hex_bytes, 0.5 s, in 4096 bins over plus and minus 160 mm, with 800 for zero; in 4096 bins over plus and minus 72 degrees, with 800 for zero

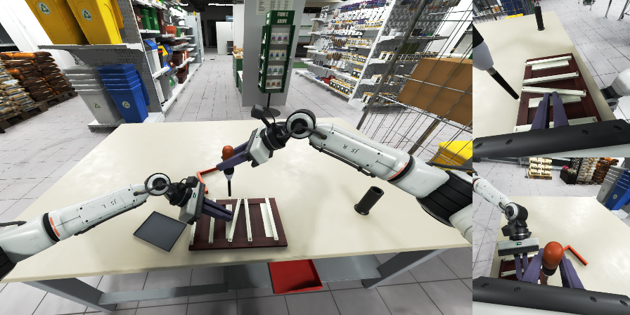R -41 328 396, -74 63 22, 28 -1 96, 35. L -29 505 314, 75 66 4, 5 0 -100, 8. Base. Head -4 38. Camera 535, 0 61 79, 100 0 0

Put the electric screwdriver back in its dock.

84F8047C4800800800FFC800800800800800800EDD800800800800800
